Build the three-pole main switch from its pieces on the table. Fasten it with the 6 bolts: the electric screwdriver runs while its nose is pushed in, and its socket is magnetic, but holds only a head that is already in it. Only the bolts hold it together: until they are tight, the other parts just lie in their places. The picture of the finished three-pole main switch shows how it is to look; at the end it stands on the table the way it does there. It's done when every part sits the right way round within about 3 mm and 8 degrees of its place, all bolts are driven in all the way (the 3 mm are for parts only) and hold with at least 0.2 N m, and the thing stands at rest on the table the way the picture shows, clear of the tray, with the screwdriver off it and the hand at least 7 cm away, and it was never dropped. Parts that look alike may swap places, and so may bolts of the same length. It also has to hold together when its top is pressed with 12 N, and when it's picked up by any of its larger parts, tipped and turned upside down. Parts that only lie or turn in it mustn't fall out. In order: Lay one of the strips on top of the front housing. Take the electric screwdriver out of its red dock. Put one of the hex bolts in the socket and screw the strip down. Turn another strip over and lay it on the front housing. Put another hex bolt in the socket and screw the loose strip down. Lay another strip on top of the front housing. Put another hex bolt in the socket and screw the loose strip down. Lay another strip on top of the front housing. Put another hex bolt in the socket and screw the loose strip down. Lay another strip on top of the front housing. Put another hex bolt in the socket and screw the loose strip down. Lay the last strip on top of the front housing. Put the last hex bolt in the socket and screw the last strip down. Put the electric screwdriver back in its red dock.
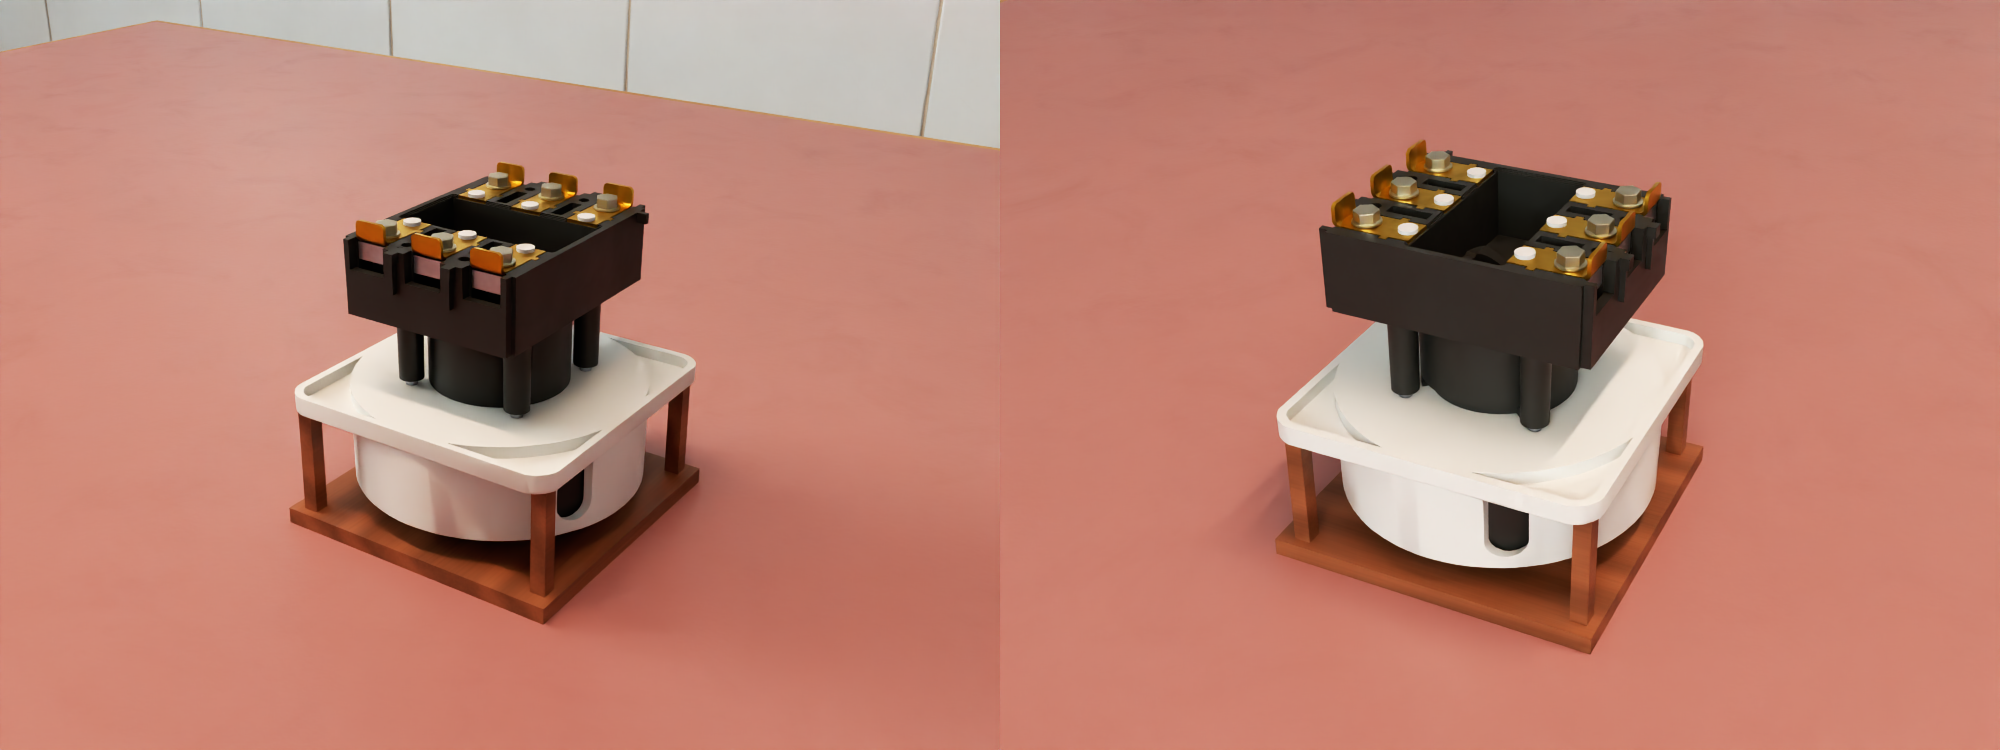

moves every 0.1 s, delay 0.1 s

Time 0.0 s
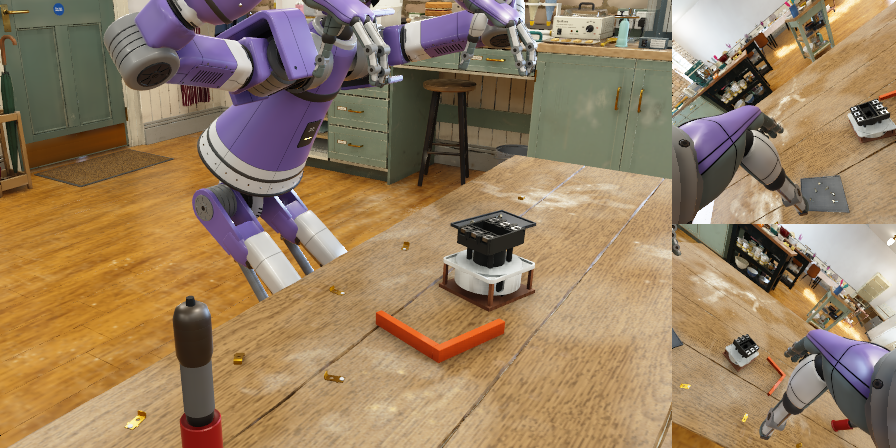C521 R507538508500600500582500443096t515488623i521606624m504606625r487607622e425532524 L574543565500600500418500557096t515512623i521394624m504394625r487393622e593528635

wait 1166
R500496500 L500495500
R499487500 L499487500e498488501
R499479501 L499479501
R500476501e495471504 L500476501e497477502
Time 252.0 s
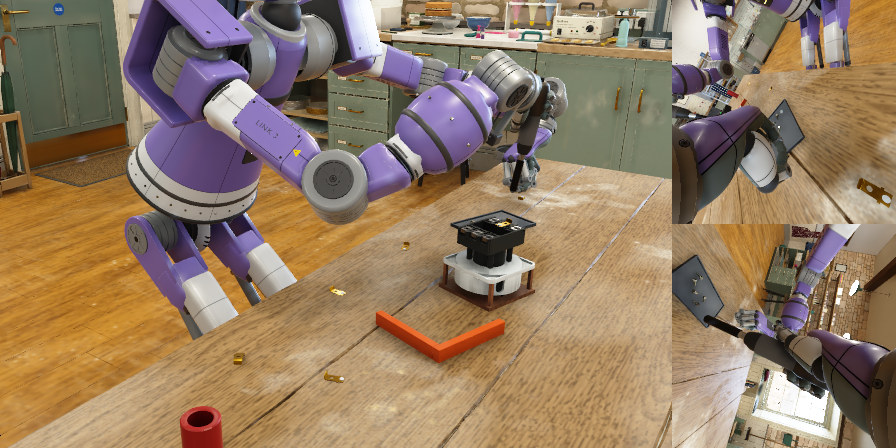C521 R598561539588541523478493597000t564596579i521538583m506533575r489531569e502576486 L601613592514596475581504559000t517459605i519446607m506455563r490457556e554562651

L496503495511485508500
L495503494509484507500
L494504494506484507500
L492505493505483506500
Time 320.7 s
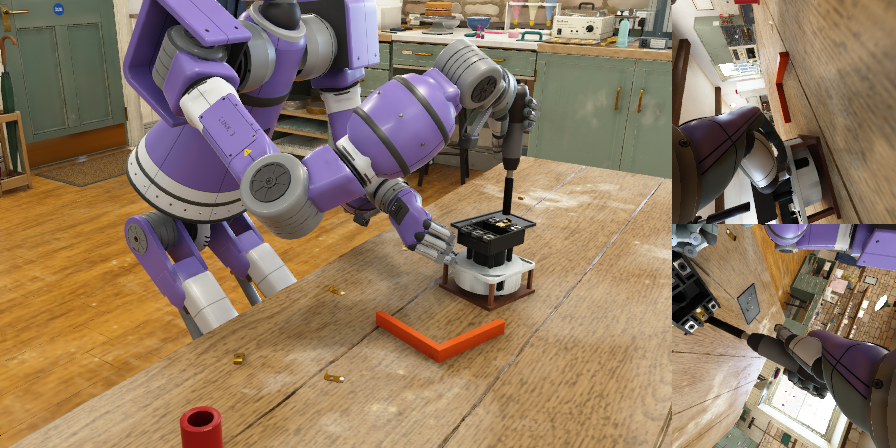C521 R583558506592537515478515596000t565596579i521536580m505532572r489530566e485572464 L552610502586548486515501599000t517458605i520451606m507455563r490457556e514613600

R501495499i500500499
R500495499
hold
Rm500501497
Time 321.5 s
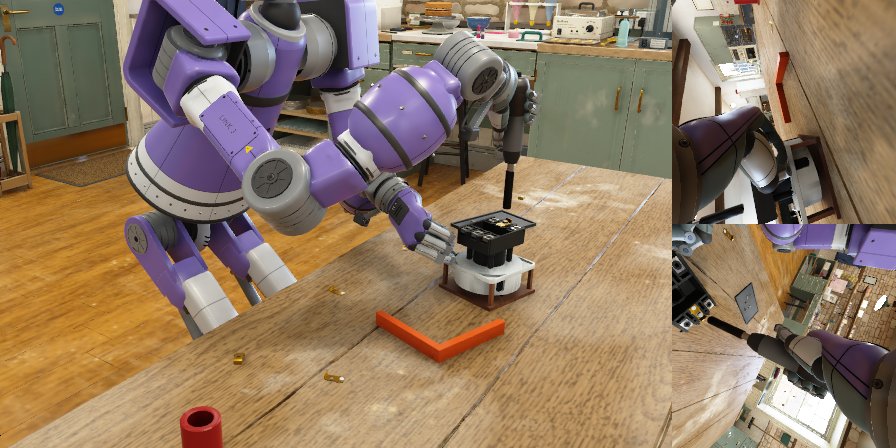C521 R582556506592537515478515596000t565596579i521536580m505532572r489530566e486571464 L552610502586548486515501599000t517458605i520451606m507455563r490457556e514613600

hold
hold
hold
hold
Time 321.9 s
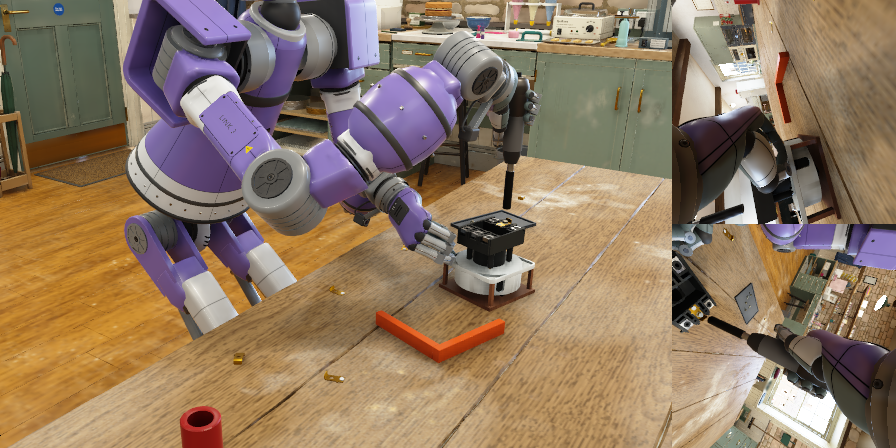C521 R582556506592537515478515596000t565596579i521536581m505532572r489530566e486571464 L552610502586548486515501599000t517458605i520451606m507455563r490457556e514613600

hold
hold
hold
hold
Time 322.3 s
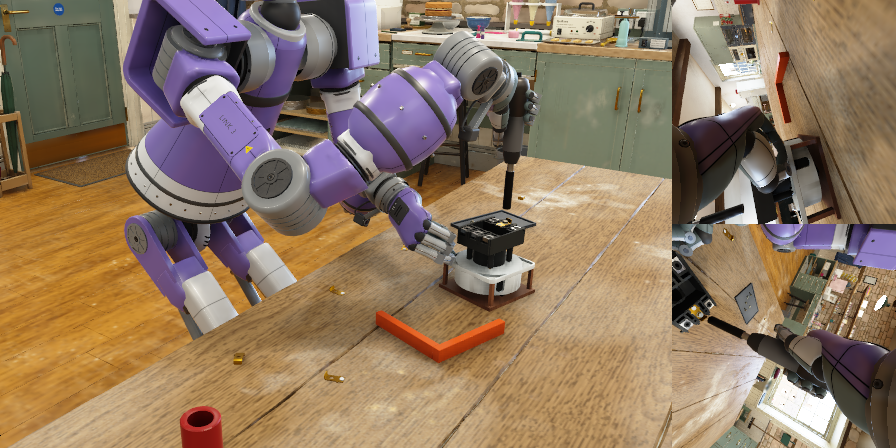C521 R582556506592537515478515596000t565596579i521536581m505532572r489530566e486571464 L552610502586548486515501599000t517458605i520451606m507455563r490457556e514613600

hold
hold
hold
hold
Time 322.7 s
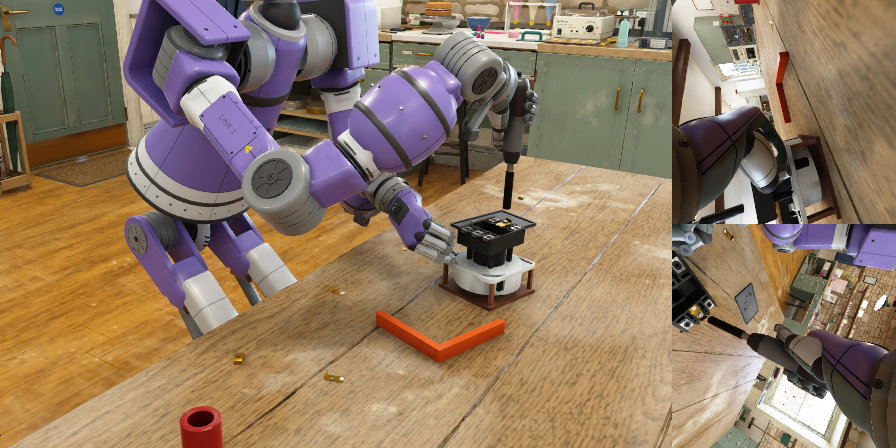C521 R582556506592537515478515596000t565596579i521536581m505532572r489530566e486571464 L552610502586548486515501599000t517458605i520451606m507455563r490457556e514613600

hold
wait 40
R497495495 L501505501
R493490489 L501503501e507499501
R485486479500502500500 L501502501e511498501
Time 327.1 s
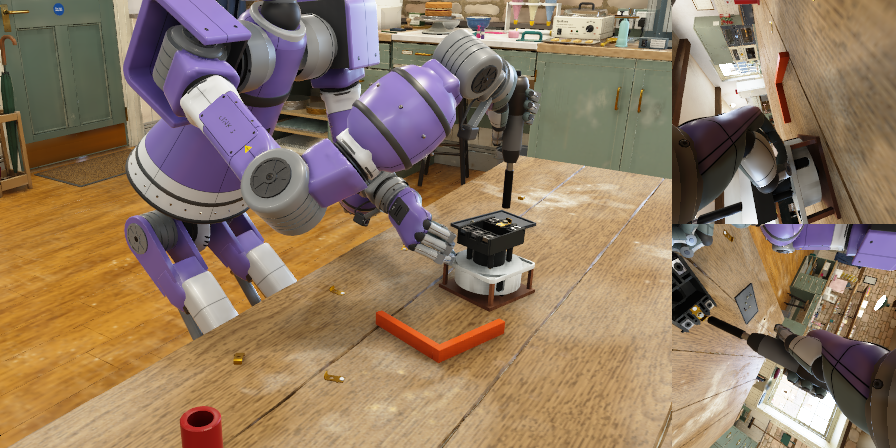C521 R582554505592537515478515596000t565596579i521536581m505532572r489530566e486570464 L552610502586549486515501599000t517458605i520451607m507455563r490457556e514613600

R478487469500504500500 L501500501e511497500
R473489461500504501500 L501498500
R472490459500504501500 L500497500i502508495
R472492459500504501500 L495493499t501492496i501507496
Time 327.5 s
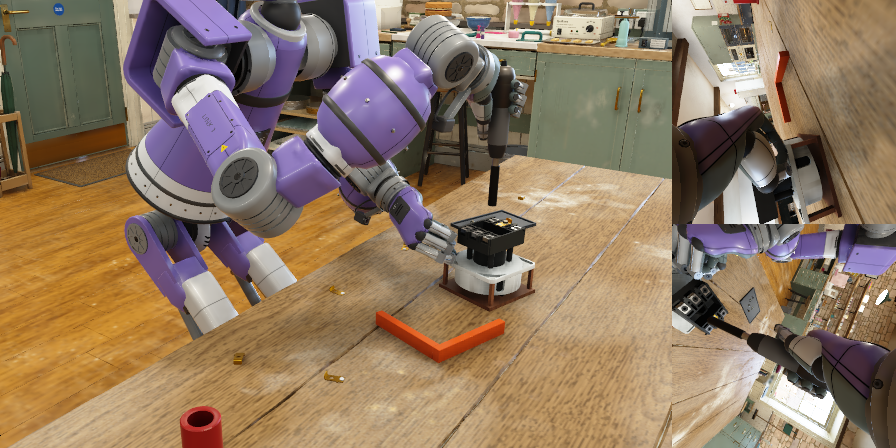C521 R572549491592537511483515597000t565596579i521536581m505532572r489530566e477569458 L552610502586549487515500599000t517458606i520451607m507455563r490457556e518612600

R471493458500505501500 L487488497
R470495457500505501500e466495487 L483489485500499501500t501493496i501506496m500500501r500500501
R469497458500504500500 L483495471500497503500t501495497i500504497m500500502
R470499458500504500500 L489500471501493506500r500501502e486497459
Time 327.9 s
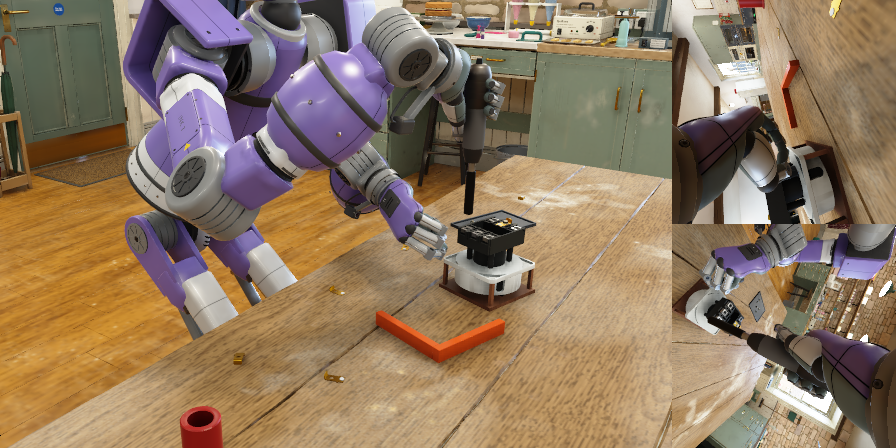C521 R560547472593537504490515598000t565596579i521536581m505532572r489530566e464567452 L547606498586550488514500599000t517458606i520451607m507455563r490457556e516612595

R471500458500505501500 L494500480501488510500m500501502e495494462
R471500459500505501500 L498500488500486512500t501497498i500502498m500501502r500501502e505491467
R470501459500504501500 L500500491500485512500t500503500i499497500m500501505r500501505e511489471
R470503458500504501500 L500500493499485512500t500509502i498490501m499501507r500502507e512489474
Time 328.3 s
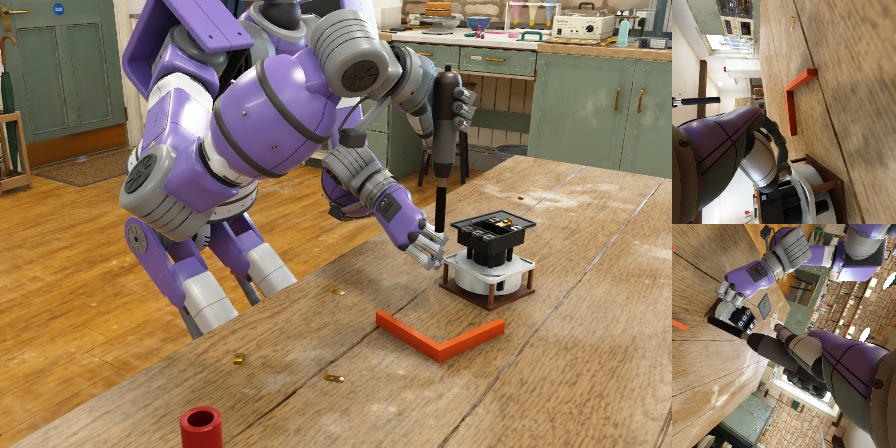C521 R547547454593537498496515599000t565596579i521536581m505532572r489530566e451566449 L544607490578562503496501600000t518458606i521450607m507456566r490458559e514610579

R471504458500505501500 L500499493498486513500t500510502i498489501m499500506r500501506e512488476
R471505458499505501500 L501500494497486513500t500507500i498492501m500500504e513488478
R472505459499505501500 L501500494497485512500e513487480
R473505460500506501500 L501500495497485512500e512487483
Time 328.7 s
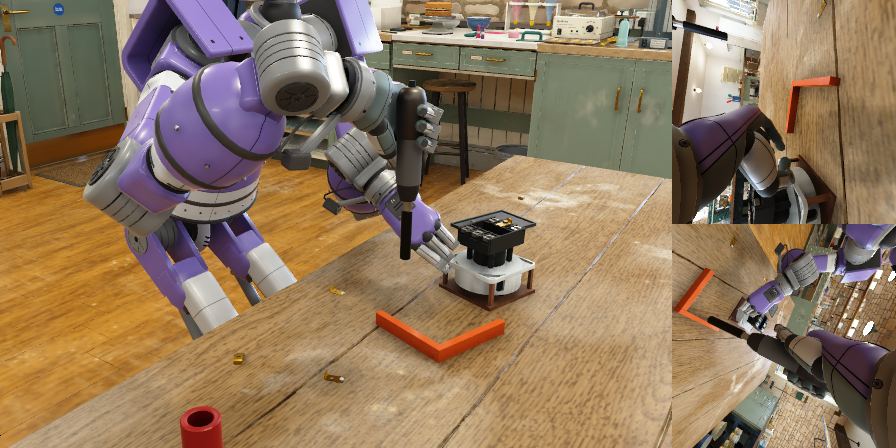C521 R534549435592537492503515599000t565596579i521536581m505532572r489530566e441564448 L544607488564575516475501597005t518468607i518439608m506457573r490460565e519605569

R474506461500506501500 L502499495496485512500e512487485
R479506469500504501500 L502500495495485512500e513488487
R486505479500502501500 L502500496494486511500e513490490
R492503489 L502500496493485511500e512490492
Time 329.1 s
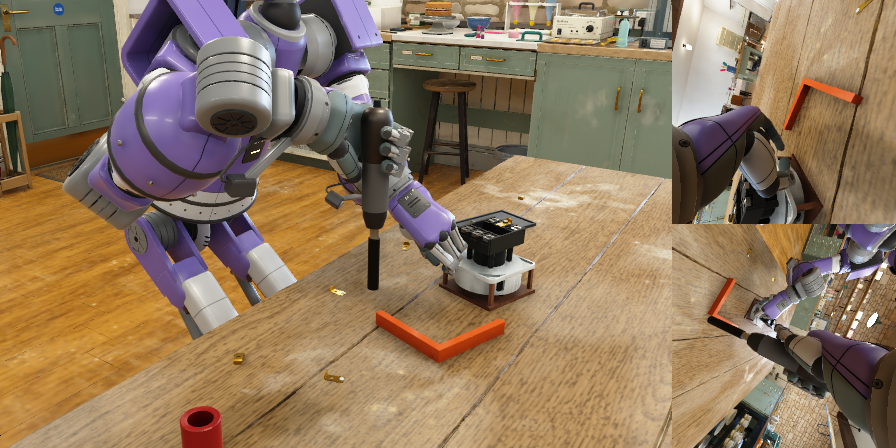C521 R525551420592538486509515599000t565596579i521536581m505532572r489530566e435561447 L544608486545586523454501589005t518468606i518439608m507457574r490460566e524600562

R497500496500501501500 L502500497493485511500e512490494
R499499500 L502500497493486510500e512491495
L502501498492485510500e512492497
L502500498491485510500e512493499
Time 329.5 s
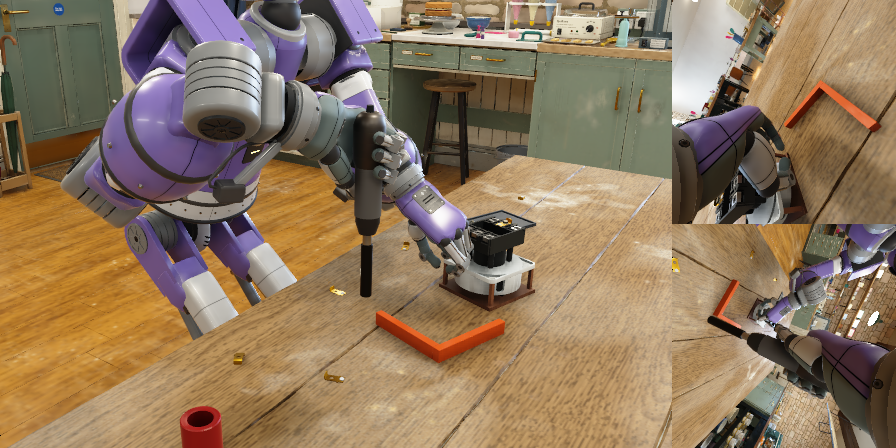C521 R523552418591538485510515598000t565596579i521536581m505532572r489530566e435561447 L544608484527594521436501576005t518468606i518439608m507457574r490460566e530595559

L501500498491485509500e512493500
R500500500 L501500498491486508500e511494501
L501500498490485508500e511495502
L501500499489485507500e511495503
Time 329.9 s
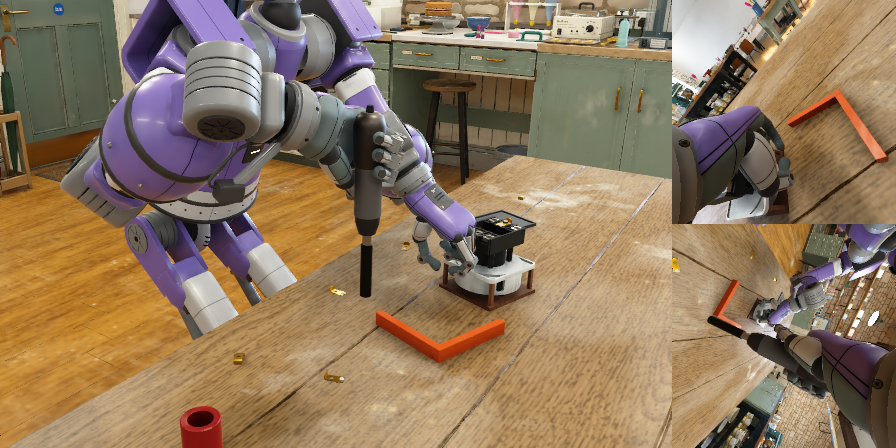C521 R523552418591538485510515598000t565596579i521536581m505532572r489530566e435561447 L544609483510599512420501560005t518468606i518439608m507457574r490460566e534593559

L501501499489485506500e511496504
L501501499489485506500e511496505
L500501499489486506500e507499505
L500501499488486505500e505500506
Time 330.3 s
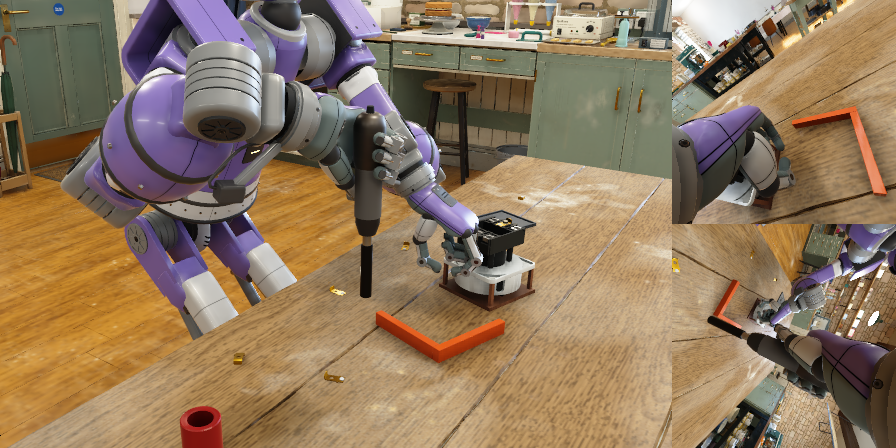C521 R523552418591538485510515598000t565596579i521536581m505532572r489530566e435561447 L544609482500600497409501541005t518468606i518439608m507457574r490460566e539591560

L500501500488485504500e503501506
L500501500488485503500
L500502500488486503500
L499501499488486502500
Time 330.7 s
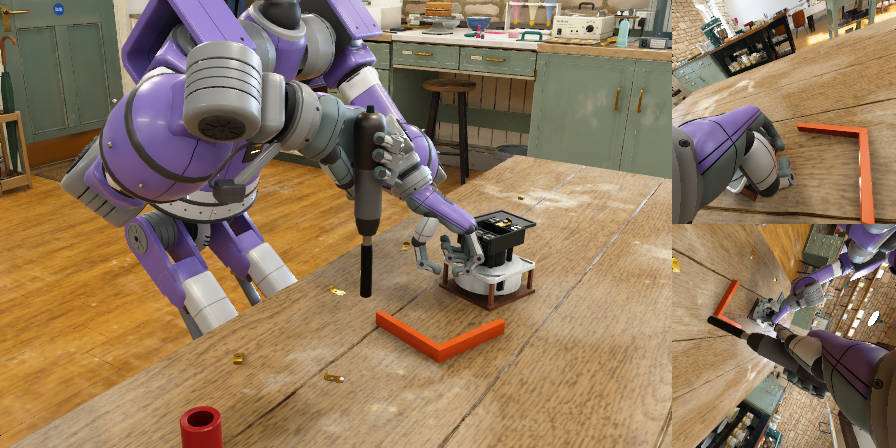C521 R523552418591538485510515598000t565596579i521536581m505532572r489530566e435560447 L544609481497598478402501520005t518468606i518439608m507457574r490460566e540592563

L499501499489486501500
L499501499491489501500
L500501499494493500500
L500500500497496500500
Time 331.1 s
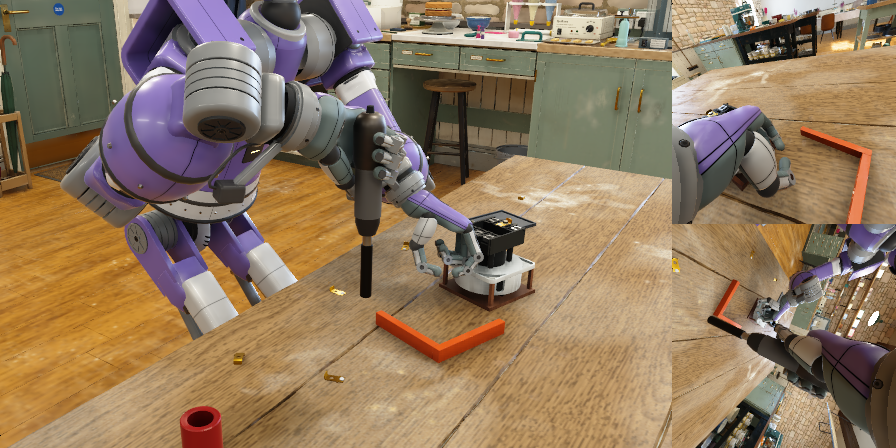C521 R523552418591538485510515598000t565596579i521536581m505532572r489530566e435560447 L544610480500593464400501502005t518468606i518439608m507457574r490460566e535596565

hold
hold
L500500500
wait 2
B499498500
B497495500
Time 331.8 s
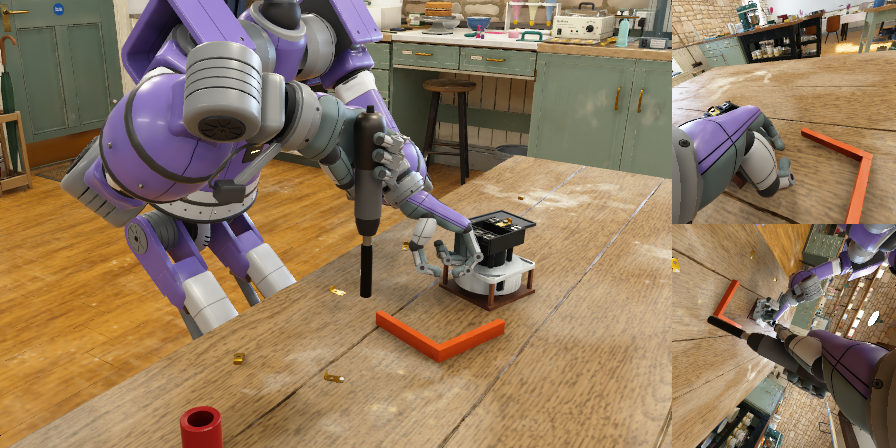C521 R523552418591538485510515598000t565596579i521536581m505532572r489530566e435560447 L544610480501593463400501499005t518468606i518439608m507457574r490460566e534596565

B495490500
B493485500
B491480500
B488476500
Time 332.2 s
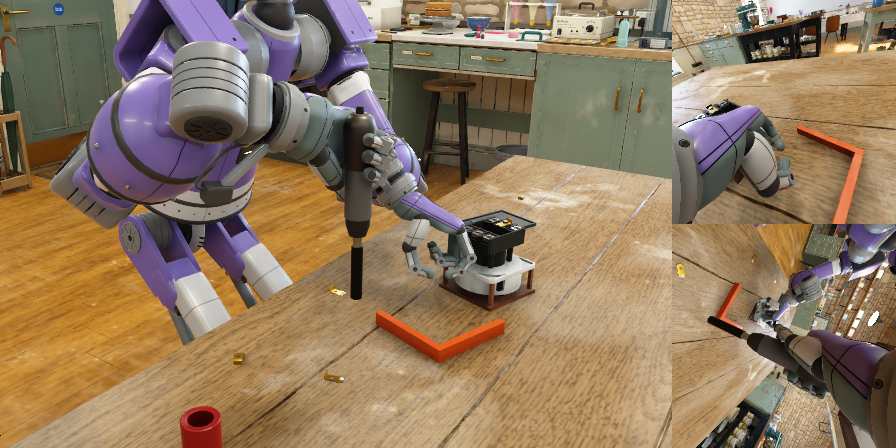C521 R520552416591538485510515598000t565596579i521536581m505532572r489530566e431560445 L540610478501593462400501500005t518468606i518439608m507457574r490460566e531596563

B486473500
B485470500
B484468500
B483465500
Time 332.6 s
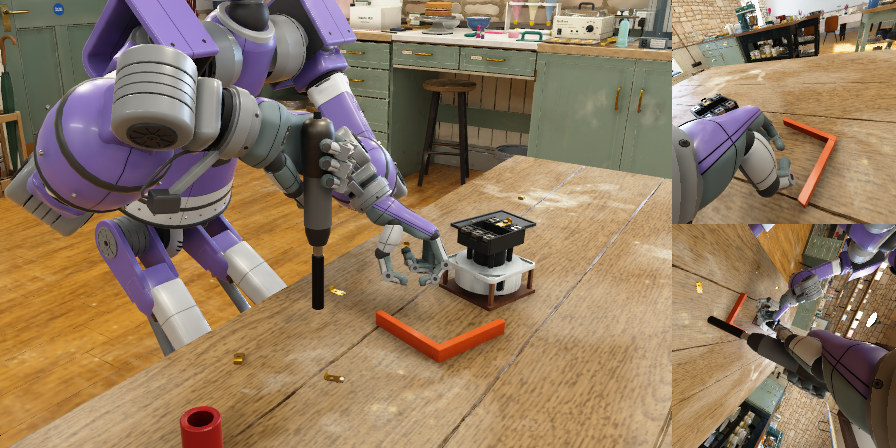C521 R508552410591538485510515598000t565596579i521536581m505532572r489530566e420560439 L529610472501593462400501500005t518468606i518439608m507457574r490460566e520596557

B482463500
B481462500
B481462500
R500499501500500500500 B481462500
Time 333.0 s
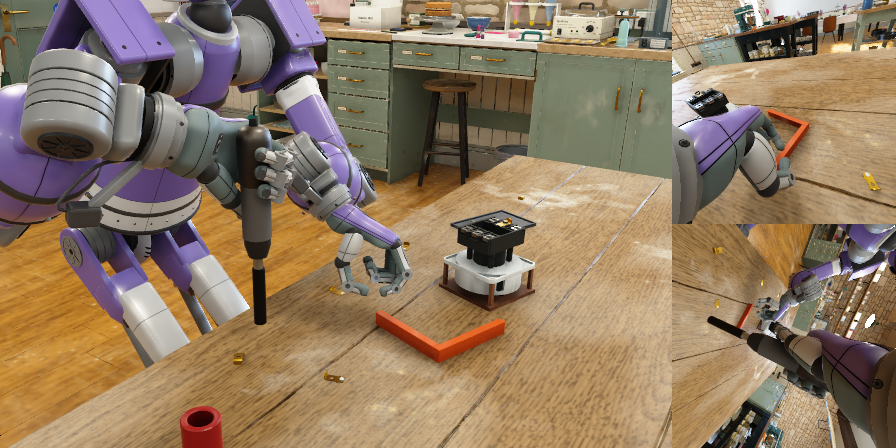C521 R493552402591538485510515598000t565596579i521536581m505532572r489530566e405560431 L514610463501593463400501500005t518468606i518439608m507457574r490460566e504596548

B482463500
B482464500
B483466500
B485469500
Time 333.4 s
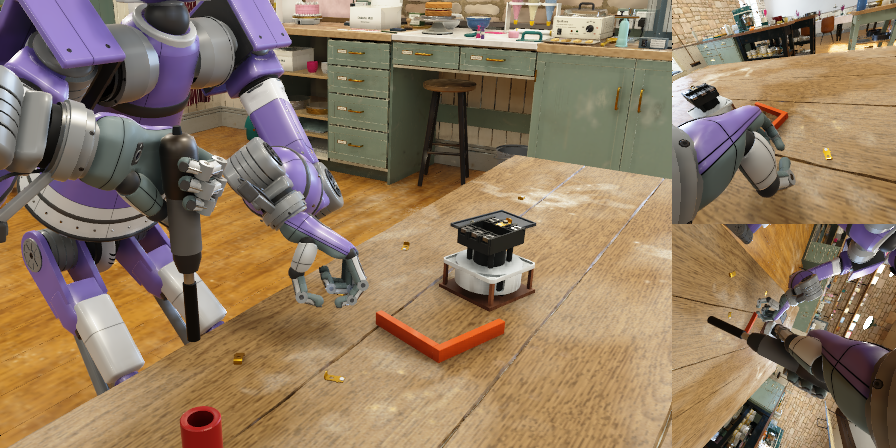C521 R478552393591538485510515598000t565596579i521536581m505532572r489530566e389561422 L498610455501593463400501500005t518468606i518439608m507457574r490460566e489596540

B486472500
B488475500
B489478500
B491483500
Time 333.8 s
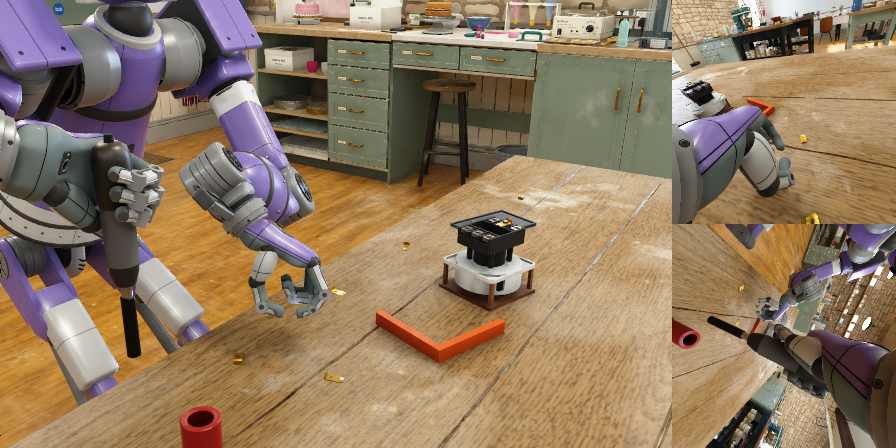C521 R466552387591538485510515598000t565596579i521536581m505532572r489530566e377561416 L486610448501593463400501500005t518468606i518439608m507457574r490460566e477596533

B493487500
B496492500
hold
hold
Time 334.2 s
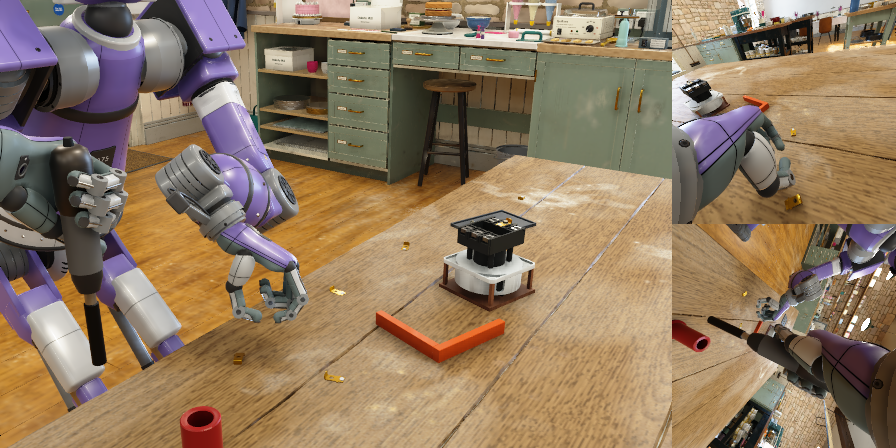C521 R460552383592537485510515598000t565596579i521536581m505532572r489530566e371561412 L480610445501593463400501500005t518468606i518439608m507457574r490460566e471596530

hold
hold
hold
hold
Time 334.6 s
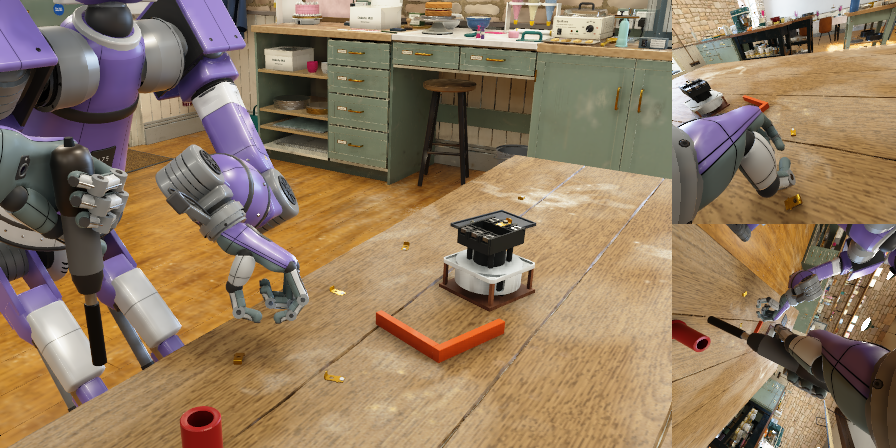C521 R460552384591538485510515598000t565596579i521536581m505532572r489530566e371561412 L480610445501593463400501500005t518468606i518439608m507457574r490460566e471596530

hold
hold
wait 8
L496498504e503499501
L490496508
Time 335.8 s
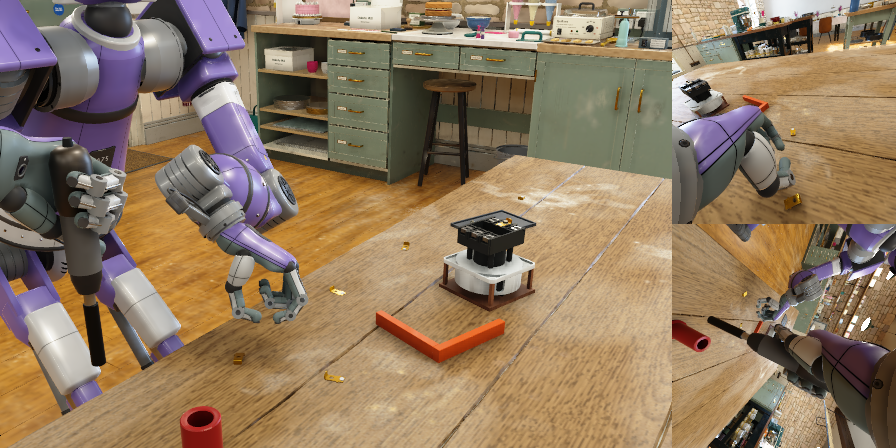C521 R460552383591538485510515598000t565596579i521536581m505532572r489530566e371561412 L480610445501593463400501500005t518468606i518439608m507457574r490460566e471596530

L481497515e499504505
L472500521
L467505524e482515512
L467510524e465523516
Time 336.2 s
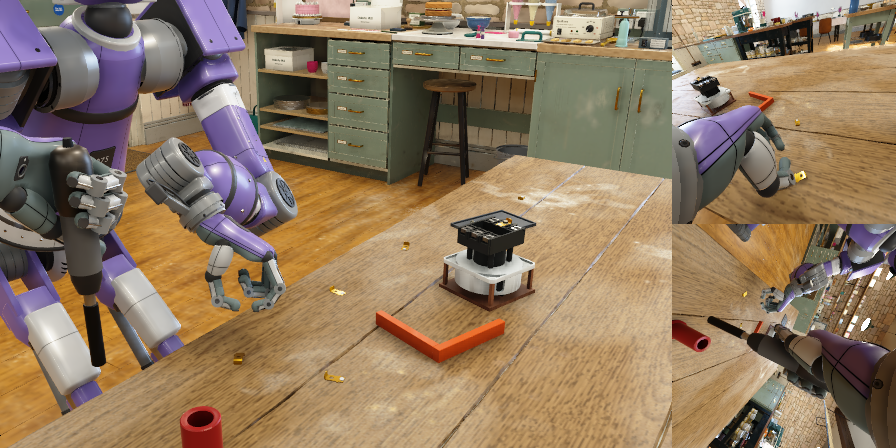C521 R460552383591538485510515598000t565596579i521536581m505532572r489530566e371561412 L471609452501593462400501500005t518468606i518439608m507457574r490460566e470598532

L482514511
L507516493
L518515485
Rr500502497 L514511489500500500500
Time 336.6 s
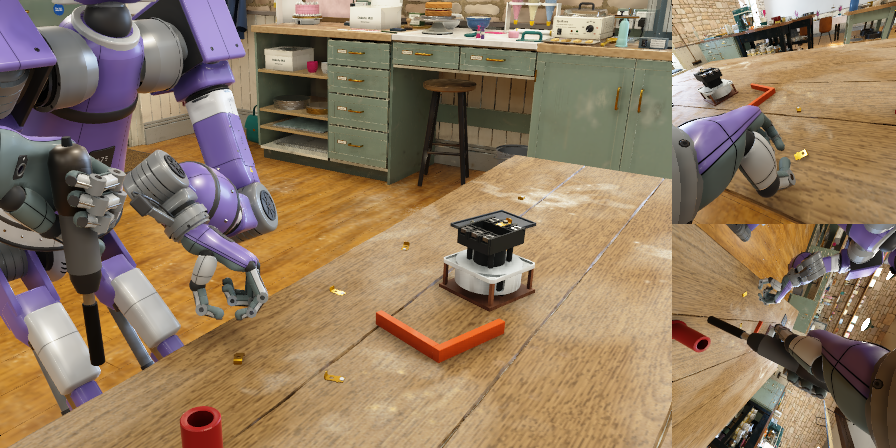C521 R460552383591538485510515598000t565596579i521536581m505532572r489530566e371561412 L467615454501593463400501499005t518468606i518439608m507457574r490460566e461604536

L507506495
hold
hold
hold
hold
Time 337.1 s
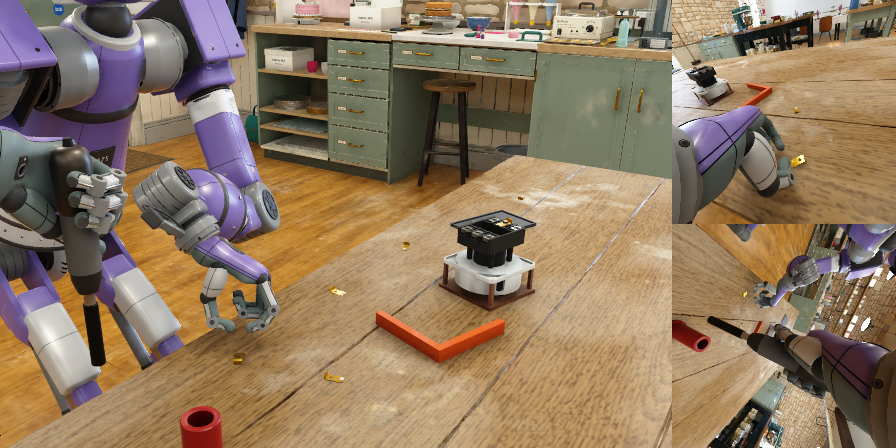C521 R460552383591538485510515598000t565596579i521536581m505532572r489530567e371561412 L470617452501593462400501499005t518468606i518439608m507457574r490460566e462604536

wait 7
Lt500501500i500498500
L500504498t500504500i500496500
L500508495
L499512494
L499513495e500500501
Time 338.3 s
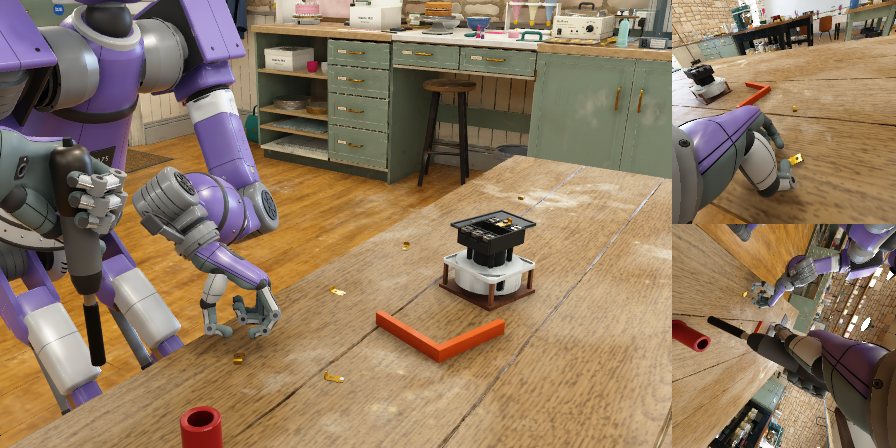C521 R460552383591538485510515598000t565596579i521536581m505532572r489530567e371561412 L470619450501593463400501499011t518472606i518435608m507457574r490460566e462604536

L500512497
L501510499
L500507500
L500505500
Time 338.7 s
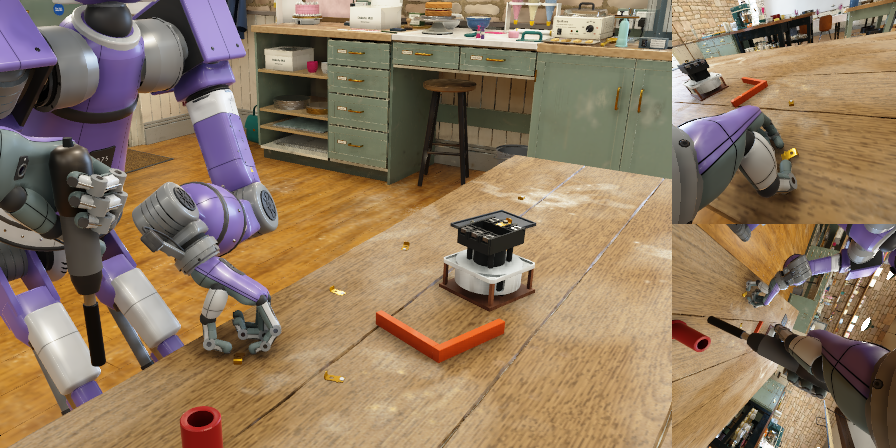C521 R460552383591538485510515598000t565596579i521536581m505532572r489530567e371561412 L470624449501593463400501499011t518472606i518435608m507457574r490460566e461604537

hold
L500502501
Li499499500
L500502500
Lt499500501
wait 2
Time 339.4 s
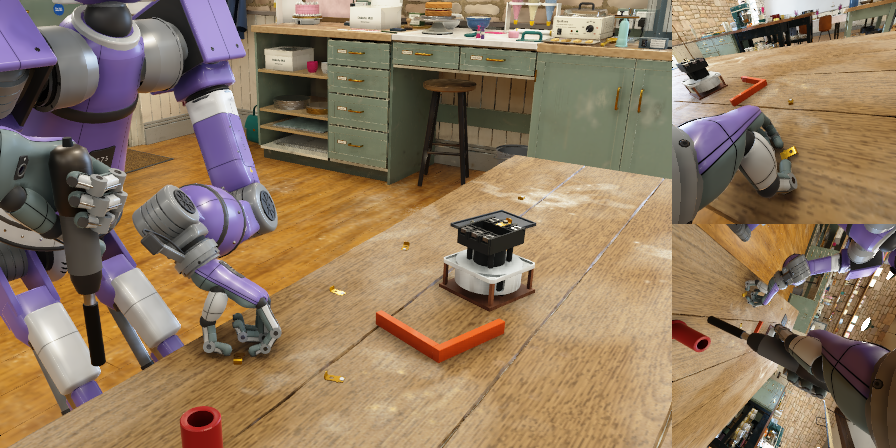C521 R460552383591538485510515598000t565596579i521536581m505532572r489530567e371561412 L470625449501593462400501500011t518471606i517434608m507457574r490460566e461604537

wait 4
Lt499498501i500502500
L501502501500500499500t500499500i500502499
Lt500496499i501504498m500500498r500500498
L501502500t500496499m500500497r500500497
Lm500500497r500500497
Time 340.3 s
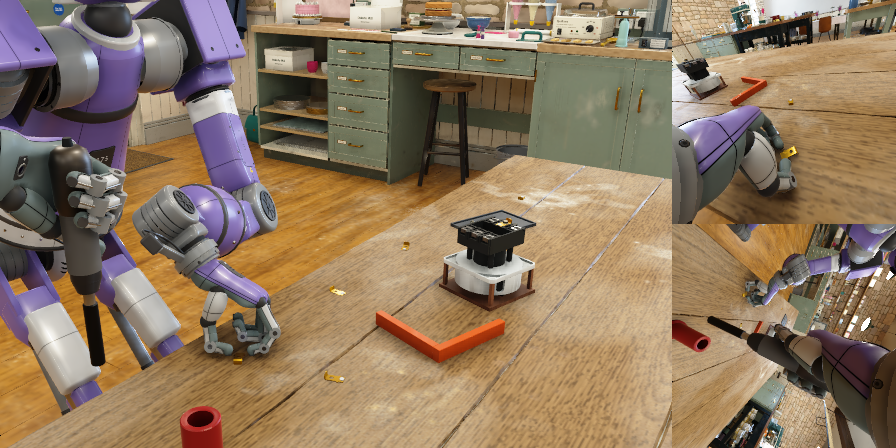C521 R460552383591538485510515598000t565596579i521536581m505532572r489530567e371561412 L470625449502592462400502500008t518469605i518437606m507457572r490460564e461604537

Lt500498500i500501500m500500497r500500497
Lm500500497r500500497
Lt500499500i500501500m500500497r500500497
Lt500498500i500502500m500500497r500499498
Li500502500r500499498
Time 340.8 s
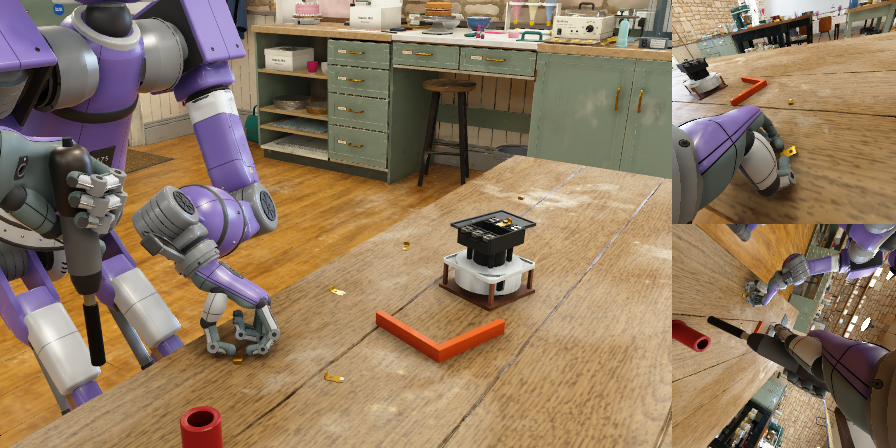C521 R460552383591538485510515598000t565596579i521536581m505532572r489530567e371561412 L470625449502593462400502500004t518467605i518439606m507457568r490460560e461604537

Lt499498500i500502500m500499498
Lt499498500i500502500r500499499
Lm500499499r500499499
hold
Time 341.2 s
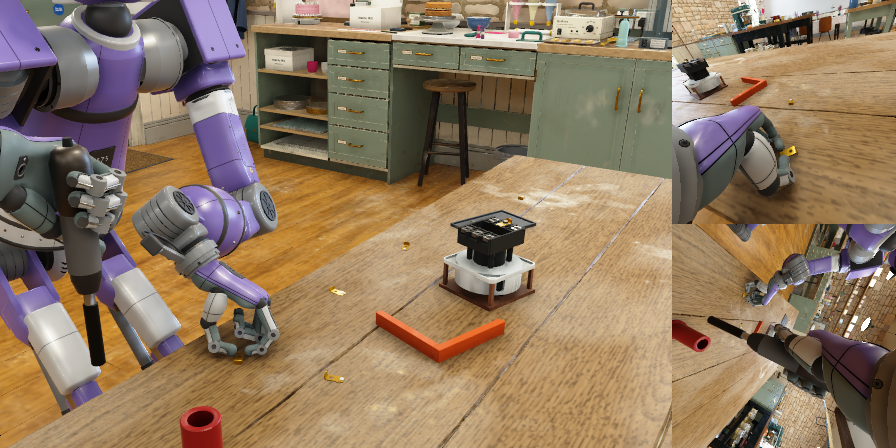C521 R460552383591538485510515598000t565596579i521536581m505532572r489530567e371561412 L470625449502593462400502499002t518465605i518440607m507456565r490458558e461604537

Lt500497499i501503499
hold
hold
Li500503499
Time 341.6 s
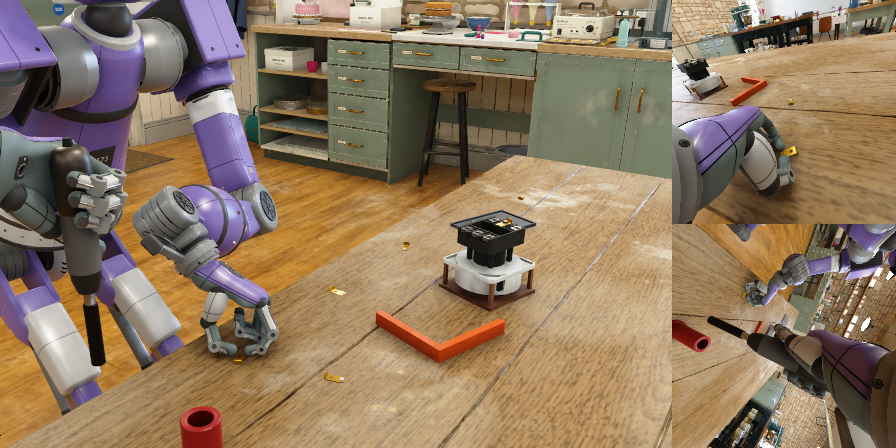C521 R460552383591538485510515598000t565596579i521536581m505532572r489530567e371561412 L470625449502593462400502499002t518465605i519440607m507455565r490458557e461604537

hold
hold
hold
hold
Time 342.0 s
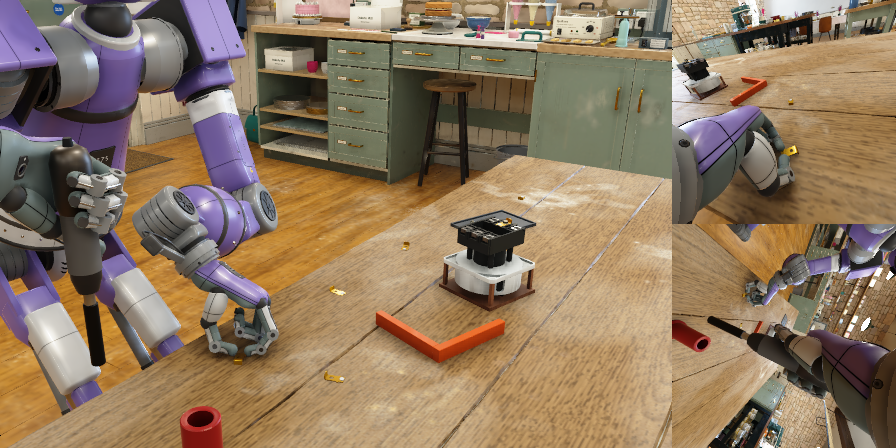C521 R460552383591538485510515598000t565596579i521536581m505532572r489530567e371561412 L470625449502593462400502499001t518465605i518441607m507455565r490458557e461604537

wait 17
L500500500501500500500
L501496499503502500500
L502493497505506500500
L503493496507510499500e513491492
L503494495510513499500e522486489
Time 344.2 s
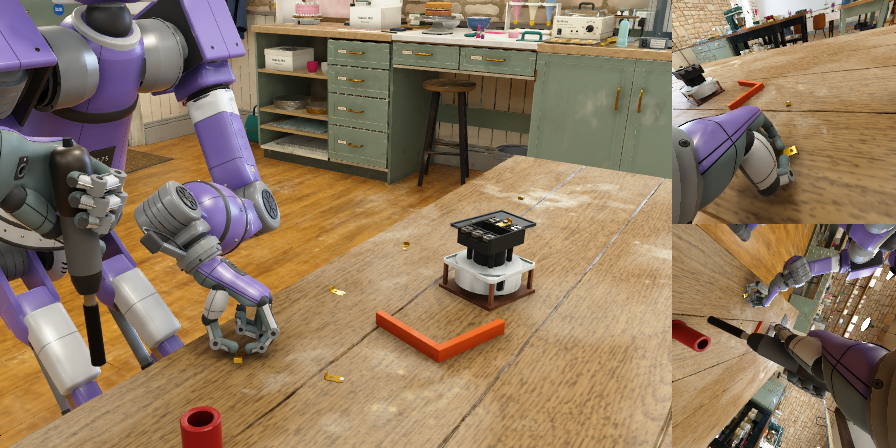C521 R460552383591538485510515598000t565596579i521536581m505532572r489530567e371561412 L471623449500594467400502505001t518465605i518441607m507455565r490458557e462603536

L504496494512515498500e523483487
L504496494513515498500
L503496495513515497500
L503496495512515496500e513485488
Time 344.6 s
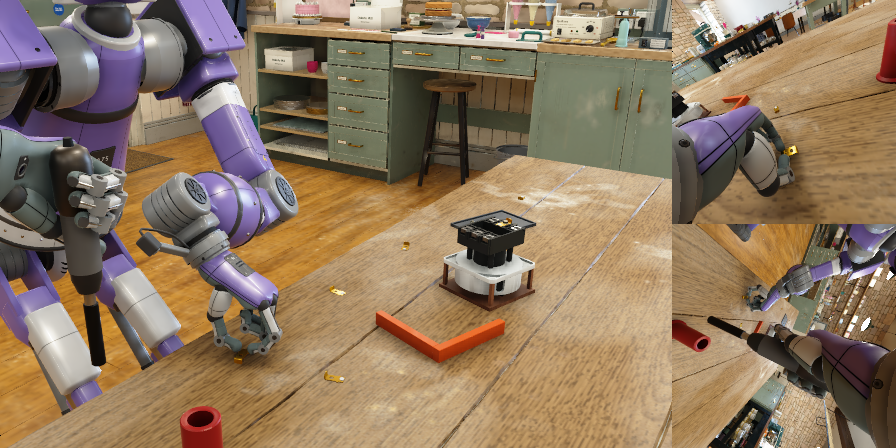C521 R460552383591538485510515598000t565596579i521536581m505532572r489530567e371561412 L472622447498599485404502527001t518465605i518441607m507455565r490458557e471597531

L503497494511515496500e519480488
L503497494511515495500
L503497495511515495500e515479488
L501496494511515494500e517474487
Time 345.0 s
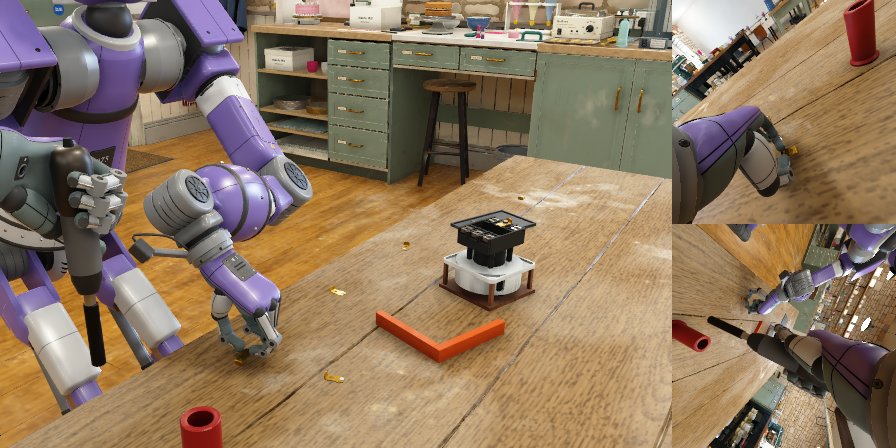C521 R460552383591538485510515598000t565596579i521536581m505532572r489530567e371561412 L473621445503600502412502548001t518465605i518441607m507455565r490458557e477590526

L502497495510515493500e518471486
L502498495510515493500e516471486
L503498495510515492500e514469486
L502498495509515492500
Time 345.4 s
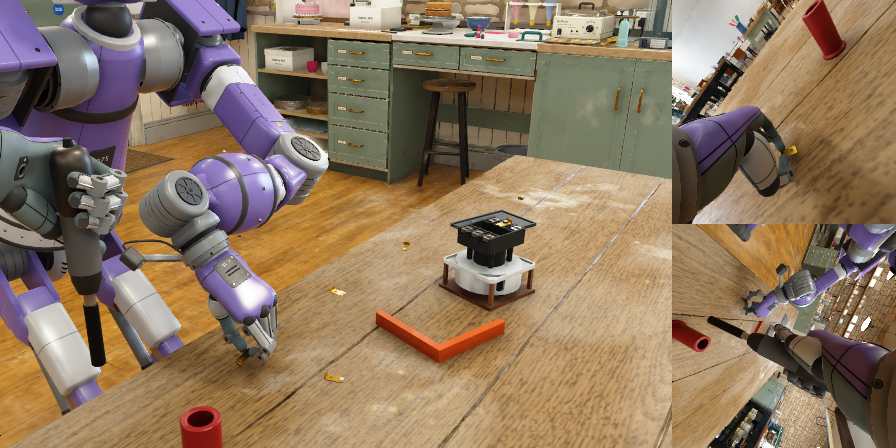C521 R460552383591538485510515598000t565596579i521536581m505532572r489530567e371561412 L475620443516597516426502567001t518465605i518441607m507455565r490458557e484578520

L502498496508515491500
L502499496508515491500e502488493
L502498496508515490500
L501498496507515490500
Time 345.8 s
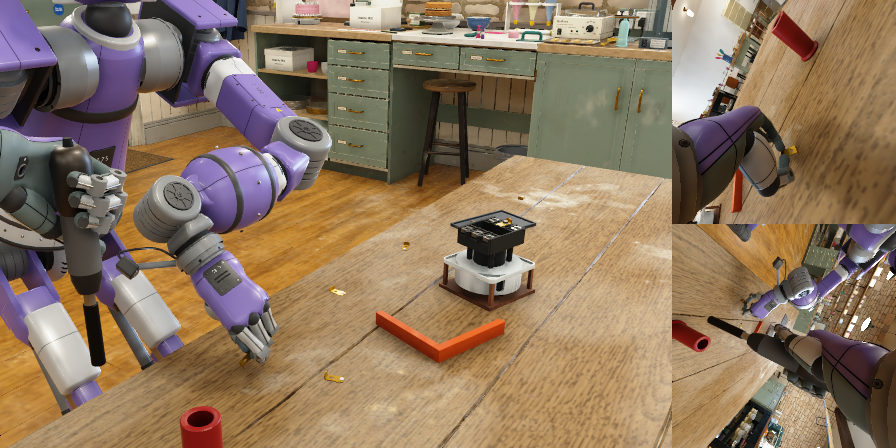C521 R460552383591538485510515598000t565596579i521536581m505532572r489530567e371561412 L477619442533592522442501582001t518465605i518441607m507455565r490458557e486571516

L501499496506515489500e498501499
L501499496505515489500e498505501
L501500497505515489500e498509503
L502499497504515488500e498512506
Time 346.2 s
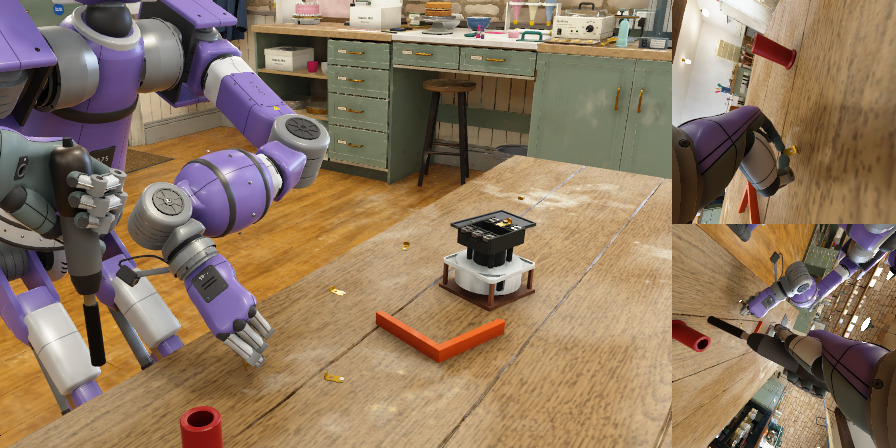C521 R460552383591538485510515598000t565596579i521536581m505532572r489530567e371561412 L478618440553583521462501593001t518465605i518441607m507455565r490458557e486570515

L502500498503514488500e498514508
L501500498503515487500e498515510
L501500499503515487500e499515512
L502500499502515487500
